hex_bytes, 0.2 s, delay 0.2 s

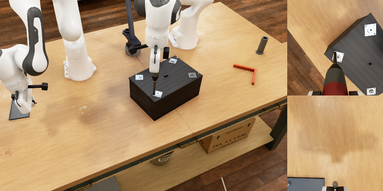R -508 874 819, 20 98 5, 26 0 -97, 2. L 48 678 853, -2 100 0, 9 0 100, 36. Camera 998, 0 71 70, 100 0 0

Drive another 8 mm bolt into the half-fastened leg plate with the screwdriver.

A018EF7E480D8A085CF5D801800800800800800FF0
